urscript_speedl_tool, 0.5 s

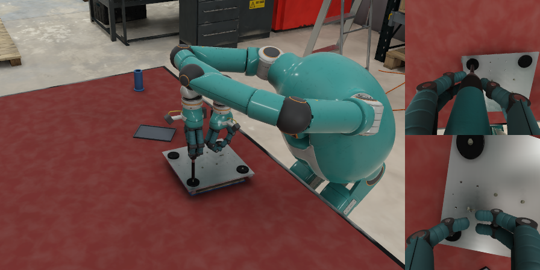R 78 842 1309, 0 100 0, -74 0 -67, 8, tips 0 -13 129, 12 12 131, -12 12 130. L -14 745 1151, 2 100 -1, -31 2 95, 22, tips 0 20 145, 12 -18 146, -12 -21 146. Base. Camera 913, 1 52 86, 100 -2 0

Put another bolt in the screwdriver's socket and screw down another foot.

speedl(in_tool([0.000, 0.000, 0.000, 0.00, 0.00, 0.00]), a=5) # right
rq_move(239) # right
set_thumb([0.000, 0.000, 0.000]) # right
set_index([0.000, 0.000, 0.000]) # right
set_middle([0.000, 0.000, 0.000]) # right
speedl(in_tool([0.001, 0.000, 0.003, 0.00, 0.00, 0.00]), a=5) # left
rq_move(241) # left
set_thumb([0.000, 0.000, 0.000]) # left
set_index([0.000, 0.000, 0.000]) # left
set_middle([0.000, 0.000, 0.000]) # left
set_base([0.000, 0.000, 0.000])
